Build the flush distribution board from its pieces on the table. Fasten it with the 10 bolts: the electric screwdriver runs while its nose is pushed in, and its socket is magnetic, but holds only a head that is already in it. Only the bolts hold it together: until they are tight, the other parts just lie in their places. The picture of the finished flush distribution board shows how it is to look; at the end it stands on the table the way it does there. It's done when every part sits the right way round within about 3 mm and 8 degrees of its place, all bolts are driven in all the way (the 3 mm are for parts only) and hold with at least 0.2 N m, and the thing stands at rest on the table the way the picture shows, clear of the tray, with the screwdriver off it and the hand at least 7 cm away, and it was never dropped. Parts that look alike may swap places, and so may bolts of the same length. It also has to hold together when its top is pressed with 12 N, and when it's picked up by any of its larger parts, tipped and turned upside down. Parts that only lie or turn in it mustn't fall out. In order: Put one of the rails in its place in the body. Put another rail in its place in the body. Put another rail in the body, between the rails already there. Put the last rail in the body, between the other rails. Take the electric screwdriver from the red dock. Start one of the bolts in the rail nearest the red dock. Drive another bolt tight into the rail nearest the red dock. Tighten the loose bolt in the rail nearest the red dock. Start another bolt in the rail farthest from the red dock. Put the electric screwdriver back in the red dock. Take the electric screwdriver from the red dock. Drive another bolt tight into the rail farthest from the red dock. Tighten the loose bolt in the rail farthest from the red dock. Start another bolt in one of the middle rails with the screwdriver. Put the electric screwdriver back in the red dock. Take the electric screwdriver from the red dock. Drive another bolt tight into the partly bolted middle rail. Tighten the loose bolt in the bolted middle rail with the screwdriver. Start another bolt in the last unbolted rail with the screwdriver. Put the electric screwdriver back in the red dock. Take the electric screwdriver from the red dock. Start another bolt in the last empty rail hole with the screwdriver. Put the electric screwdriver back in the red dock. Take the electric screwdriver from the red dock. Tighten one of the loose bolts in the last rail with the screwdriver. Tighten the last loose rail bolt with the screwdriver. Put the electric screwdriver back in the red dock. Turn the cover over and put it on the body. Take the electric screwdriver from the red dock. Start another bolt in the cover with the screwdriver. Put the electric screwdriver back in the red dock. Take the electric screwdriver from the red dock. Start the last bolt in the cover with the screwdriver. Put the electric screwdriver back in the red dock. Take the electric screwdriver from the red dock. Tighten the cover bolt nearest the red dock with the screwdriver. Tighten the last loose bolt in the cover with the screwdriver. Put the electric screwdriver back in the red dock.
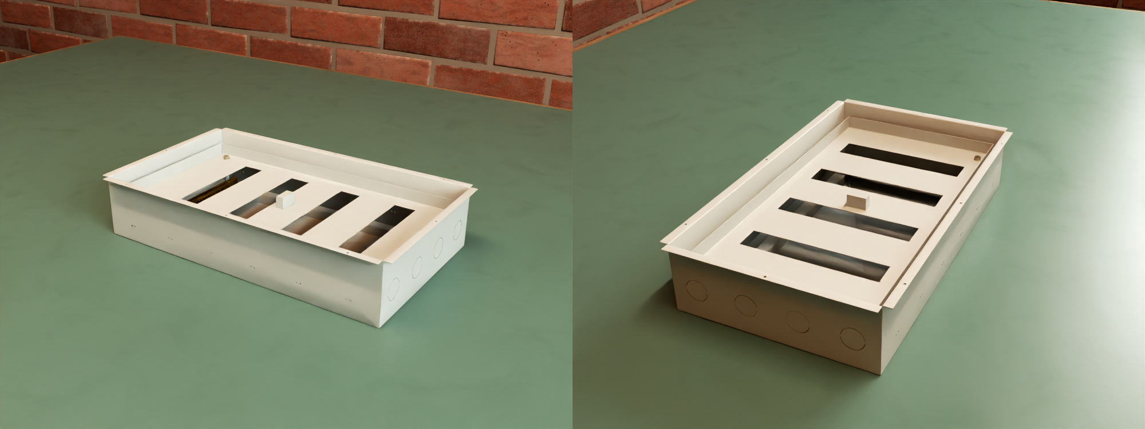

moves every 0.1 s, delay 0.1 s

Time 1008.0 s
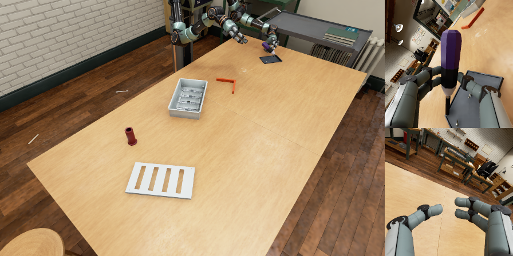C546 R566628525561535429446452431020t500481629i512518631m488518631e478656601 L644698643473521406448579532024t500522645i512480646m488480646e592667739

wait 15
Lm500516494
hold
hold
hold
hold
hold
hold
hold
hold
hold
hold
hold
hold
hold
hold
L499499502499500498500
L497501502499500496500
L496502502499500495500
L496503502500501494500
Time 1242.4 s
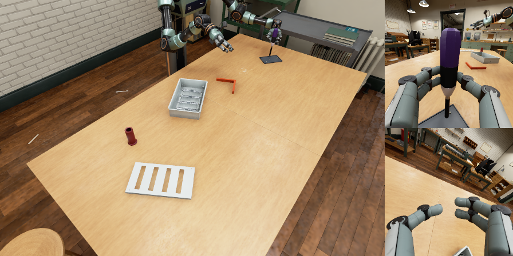C546 R548638521560535428446452431020t500481629i512518631m488518631e461665599 L645679642467505406406502533024t500521646i512479646m488479646e592662731

L501505503
L499502501
hold
hold
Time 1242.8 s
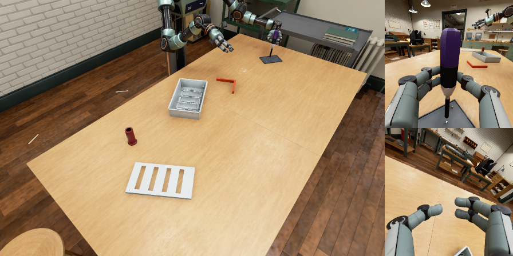C546 R548638521560535428446452431020t500481629i512518631m488518631e461665599 L646681643468505405405502532024t500521646i512479646m488479646e593660730

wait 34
L499499501
L499502502
L500505502
L500507503e504497495
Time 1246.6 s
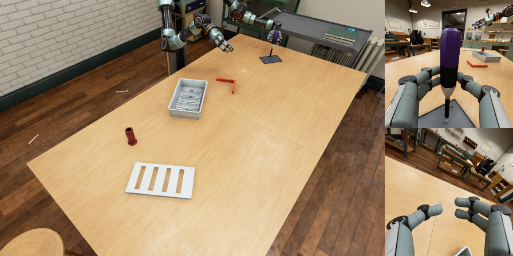C546 R548638521560535428446452431020t500481629i512518631m488518631e461665599 L646682643468505405405502532024t500521646i512479646m488479646e593660730

L500507502
L499505502
L498502501
L498501501
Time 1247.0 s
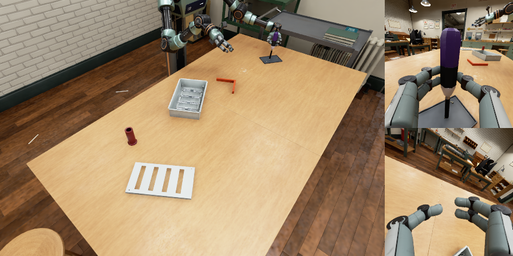C546 R548638521560535428446452431020t500481629i512518631m488518631e461665599 L647686644468505405405502532024t500521646i512479646m488479646e594659729

L499499501
hold
hold
hold
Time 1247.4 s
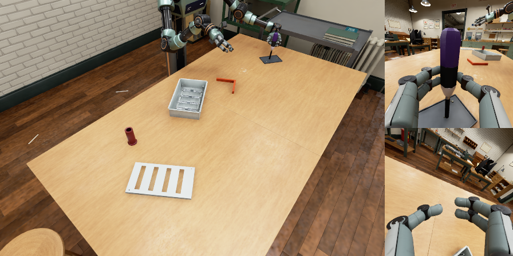C546 R548638521560535428446452431020t500481629i512518631m488518631e461665599 L647687644468505405405502532024t500521646i512479646m488480646e595659729

hold
hold
hold
hold
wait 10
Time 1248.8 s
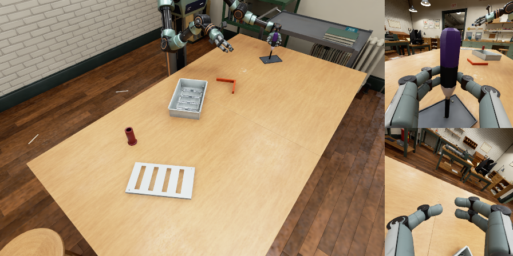C546 R548638521560535428446452431020t500481629i512518631m488518631e461665599 L647687644468505405405502532024t500521646i512479646m488480646e595659729

hold
hold
hold
hold
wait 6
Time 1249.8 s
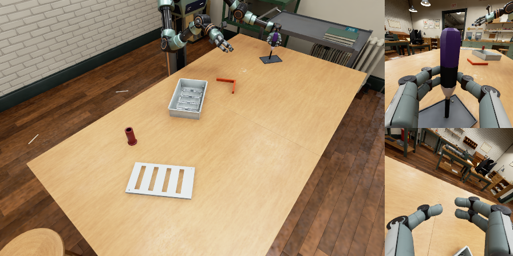C546 R548638521560535428446452431020t500481629i512518631m488518631e461665599 L647687644468505405405502532024t500521646i512479646m488480646e595659729

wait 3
L500499502499499500500
L502499505500495500500
L504499508500490500500
L504499510500484500500
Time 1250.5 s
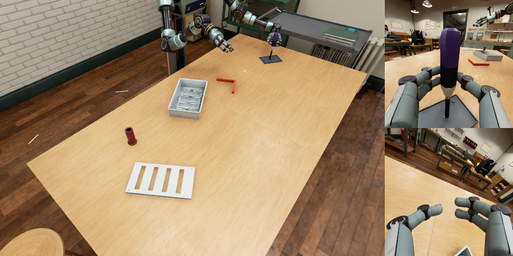C546 R548638521560535428446452431020t500481629i512518631m488518631e461665599 L648687644471505404404502529024t500521646i512479646m488480646e593661731

L504499510500481500500
L503499509499480500500
L504500508499478500500
L504499508500478500500
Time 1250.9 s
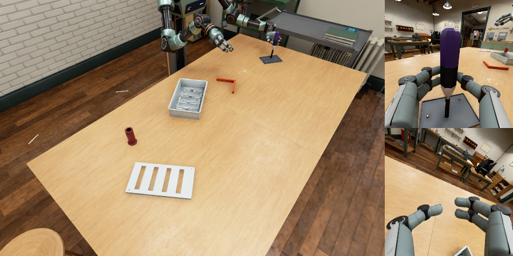C546 R548638521560535428446452431020t500481629i512518631m488518631e461665599 L651687648497505400400501503024t500521646i512479646m488480646e582673744

L504499509500479500500
L504499508500479500500
L504499508500479500500
L504499507500481500500
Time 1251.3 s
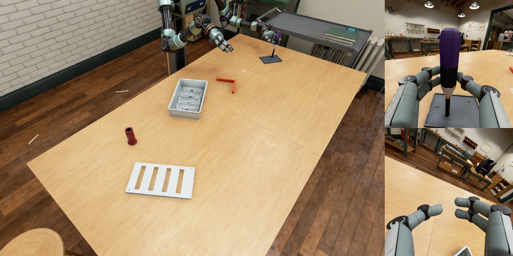C546 R548638521560535428446452431020t500481629i512518631m488518631e461665599 L654687651529505405404501471024t500521646i512479646m488480646e571680753

L504499506500483499500
L503499505499487499500
L502499503499492500500
L501498502500496500500
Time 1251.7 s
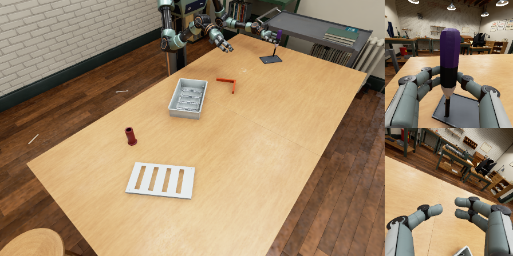C546 R548638521560535428446452431020t500481629i512518631m488518631e461665599 L656687654552504415415501448024t500521646i512479646m488480646e563683754

hold
L500493500
L500487499
L500484498
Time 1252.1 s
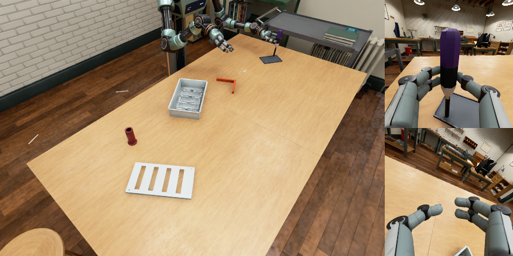C546 R548638521560535428446452431020t500481629i512518631m488518631e461665599 L657686655555505417417501445024t500521646i512479646m488480646e562684753

L501485498
L501490499
L500495500
hold
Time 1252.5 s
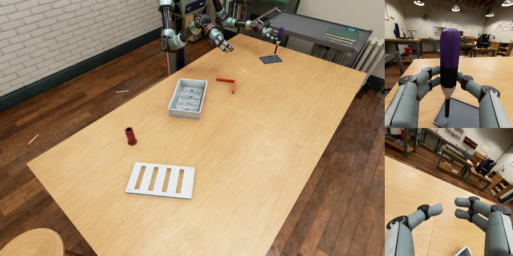C546 R548638521560535428446452431020t500481629i512518631m488518631e461665599 L657681654555505417417501445024t500521646i512479646m488480646e563683753

hold
hold
hold
hold
hold
hold
hold
hold
hold
hold
hold
hold
hold
hold
hold
hold
Lt500476490
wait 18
L499494500
L499489499499500500500
L500483500
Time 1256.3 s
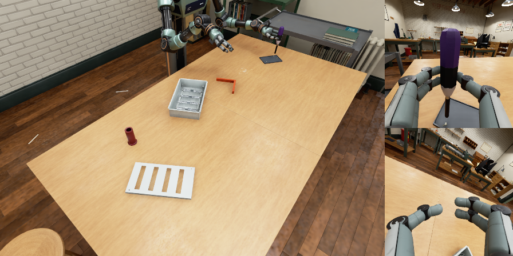C546 R548638521560535428446452431020t500481629i512518631m488518631e461665599 L657679653555504417417501445024t500521646i512479646m488480646e563683753

L499480501
L499480502
L499483502
L499489502
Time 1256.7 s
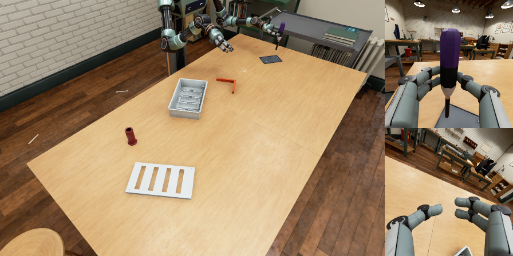C546 R548638521560535428446452431020t500481629i512518631m488518631e461665599 L657672653555504417417501445024t500521646i512479646m488480646e565682754

L499494501
hold
hold
hold
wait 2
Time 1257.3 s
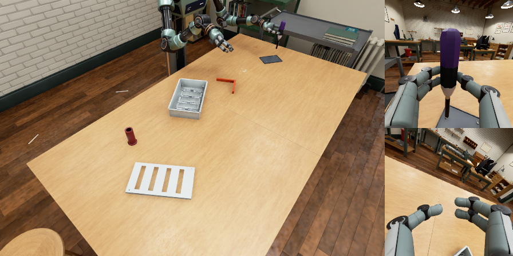C546 R548638521560535428446452431020t500481629i512518631m488518631e461665599 L657670654555504417417501445024t500521646i512479646m488480646e566682754

L499499501501500500500
hold
B502495500
B508483501
B514469501
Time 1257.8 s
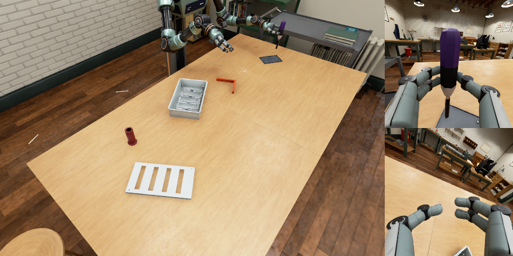C546 R548637521560535428446452431020t500481629i512518631m488518631e461665598 L657671653555505417417501445024t500521646i512479646m488480646e566682753

B519458501
B521453501
B522452501
B518459501
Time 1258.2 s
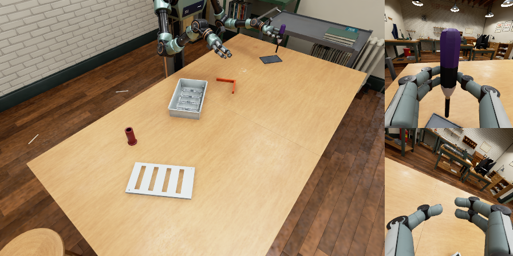C546 R543638503560535428446452431020t500481629i512518631m488518631e456665580 L652671636555505417417501445024t500521646i512479646m488480646e560682736

B513470501
B507485501
hold
hold
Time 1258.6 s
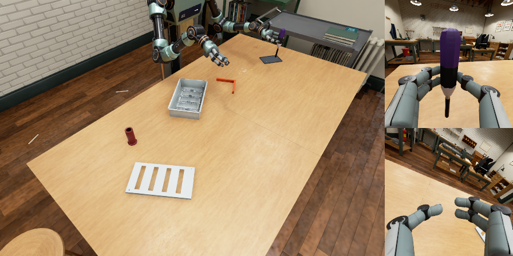C546 R539638488560536429446452431020t500481629i512518631m488518631e452665566 L647671621556505417417501444024t500521646i512479646m488480646e556682722

hold
hold
hold
hold
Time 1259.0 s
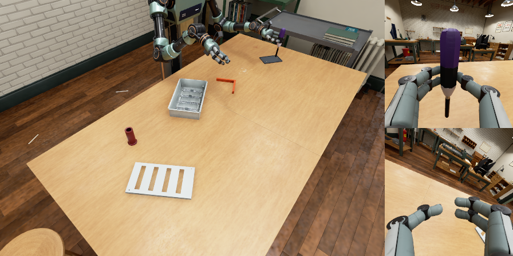C546 R540637490560535428446452431020t500481629i512518631m488518631e452665567 L648671623556505417417501444024t500521646i512479646m488480646e556682723

hold
hold
hold
hold
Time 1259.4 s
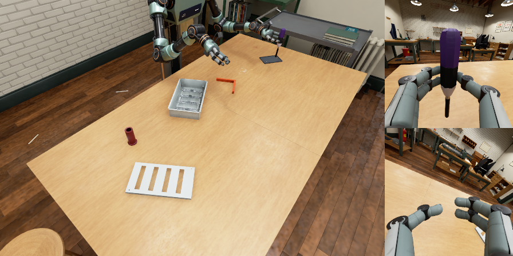C546 R540638489560535428446452431020t500481629i512518631m488518631e452665566 L648671622556505417417501444024t500521646i512479646m488480646e556682722

hold
hold
hold
hold
hold
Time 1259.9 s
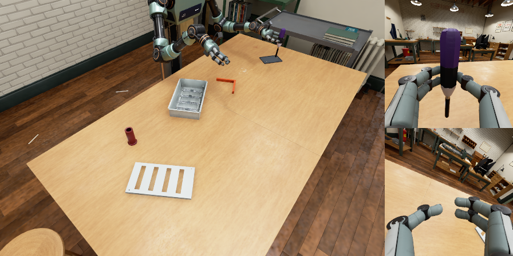C546 R540638489560535428446452431020t500481629i512518631m488518631e452665566 L648671622556505417417501444024t500521646i512479646m488480646e556682722

Lm500517494
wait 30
L499500498502501499500
L500502496505503499500
L501504492509506498500
L501505489512508497500
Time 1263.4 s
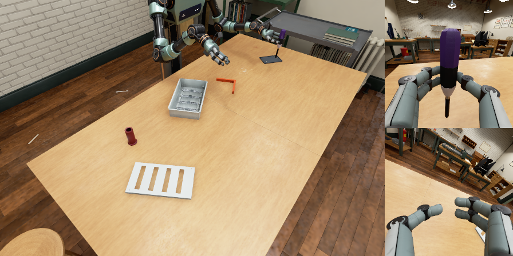C546 R540638489560535428446452431020t500481629i512518631m488518631e452665566 L648672621553509416415505447024t500521646i512479646m488480646e557682721

L501507487515511497500
L500507487517514496500
L499506489517515496500
L497505492517515497500
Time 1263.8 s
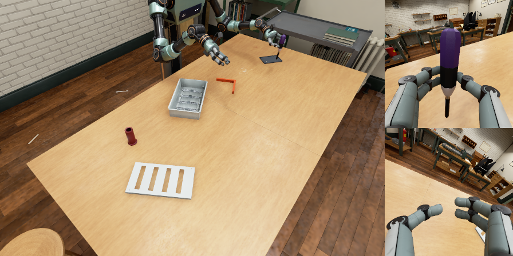C546 R540638489560535428446452431020t500481629i512518631m488518631e452665566 L648676615538526411408520466024t500521646i512479646m488480646e564679716

L496504495516516497500
L495503498515517497500
L494503502515518498500
L493503505515518498500
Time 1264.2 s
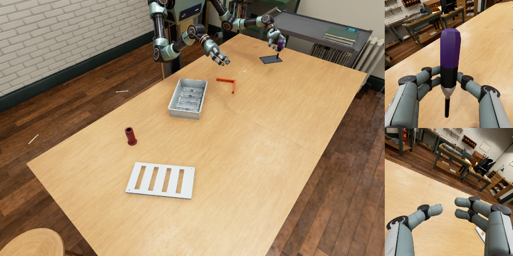C546 R540638489560535428446452431020t500481629i512518631m488518631e452665566 L646680612518547413405530496024t500521646i512479646m488480646e572673709

L493503509514518499500
L493504512514518499500
L493505515514518500500
L492505518513518501500
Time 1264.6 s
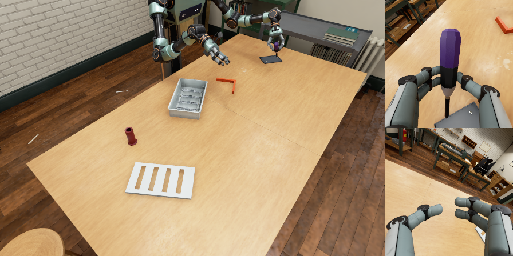C546 R540638489560535428446452431020t500481629i512518631m488518631e452665566 L643683617496564424409529529024t500521646i512479646m488480646e579666704

L491505521514518502500
L491506524514518502500
L491508523513516503500
L492509521511513503500
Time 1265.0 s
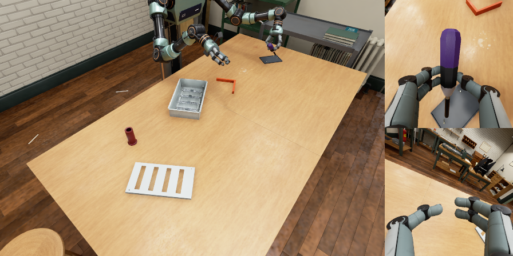C546 R540638489560535428446452431020t500481629i512518631m488518631e452665566 L639687627475578442420518558024t500521646i512479647m488479646e585660700

L493510517509510503500
L495510512506507502500
L497508506
L498505503501501500500
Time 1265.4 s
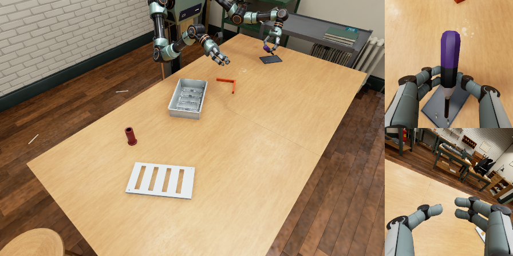C546 R540638489560535428446452431020t500481629i512518631m488518631e452665566 L637692633465583456428507569024t500521646i512479647m488479646e587656697

L499502502
hold
hold
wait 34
L501499503499500501500
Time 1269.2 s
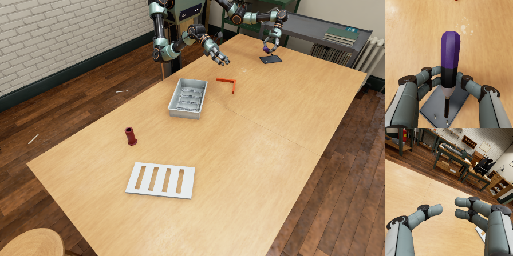C546 R540638489560535428446452431020t500481629i512518631m488518631e452665566 L637693633465583456429507570024t500521646i512479647m488479646e587657697

L504501506
L506502508499499501500
L506503508499499501500
L504503506499500501500
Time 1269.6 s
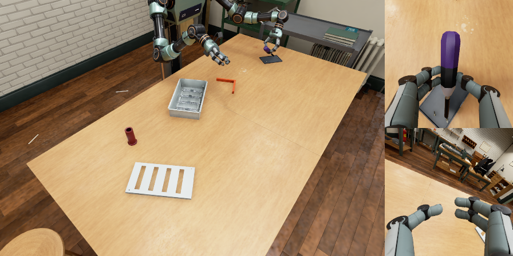C546 R540638489560535428446452431020t500481629i512518631m488518631e452665566 L639695636464582455428507569024t500521646i512479647m488479646e588655698

L501502503
hold
hold
hold
hold
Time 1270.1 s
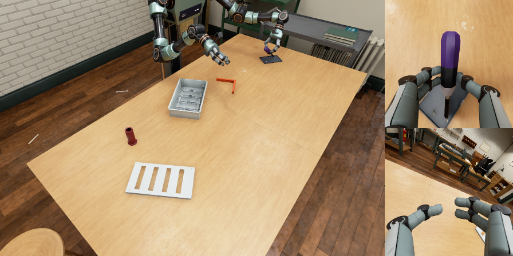C546 R540638489560535428446452431020t500481629i512518631m488518631e452665566 L640696637464581455428506569024t500521646i512479647m488479646e588654698

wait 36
L499498502
hold
L500498503
L501498503
L500498504500501500500
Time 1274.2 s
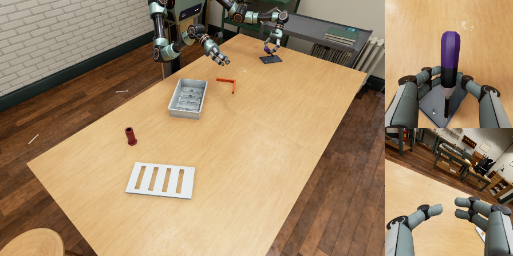C546 R540638489560535428446452431020t500481629i512518631m488518631e452665566 L640696637464581455428506569024t500521646i512479647m488479646e588654698

L499498506500503500500
L499498508500505500500
L499498509500506500500
L501499508500505500500
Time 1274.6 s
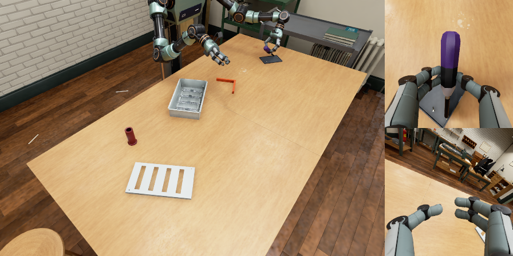C546 R540638489560535428446452431020t500481629i512518631m488518631e452665566 L641696640461581457432506573024t500521646i512479647m488479646e589653698

L504499505500503500500
L506498503500502500500
L505498503
L504497502
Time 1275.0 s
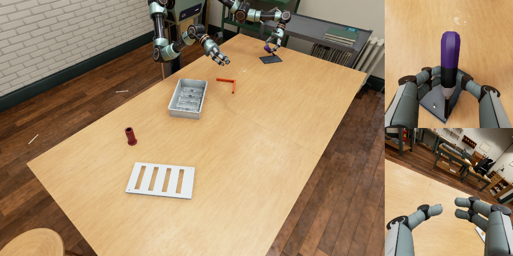C546 R540638489560535428446452431020t500481629i512518631m488518631e452665566 L643697642459581459435506576024t500521646i512479647m488479646e592649697

L502497502
L501498502
hold
hold
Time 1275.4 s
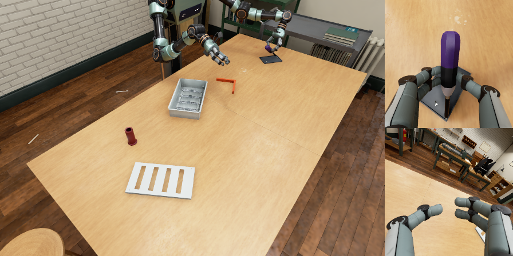C546 R540638489560535428446452431020t500481629i512518631m488518631e452665566 L644696642459581459435506576024t500521646i512479647m488479646e593647696

L499499501
hold
hold
hold
hold
